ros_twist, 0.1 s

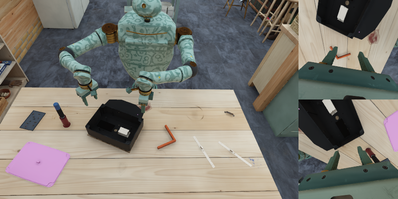R 497 -307 261, 0 0 -100, 78 -63 0, 56. L 525 3 261, -1 0 -100, -99 16 1, 65. Base. Camera 1182 1 1083, -65 3 -76, -1 100 4

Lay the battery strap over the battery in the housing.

right_twist: {linear: {x: 0.000, y: 0.000, z: 0.000}, angular: {x: 0.00, y: 0.00, z: 0.00}}
right_gripper: {position: 0.056}
left_twist: {linear: {x: 0.000, y: 0.000, z: 0.000}, angular: {x: 0.00, y: 0.00, z: 0.00}}
left_gripper: {position: 0.065}
cmd_vel: {linear: {x: -0.019, y: 0.080}, angular: {z: 0.14}}
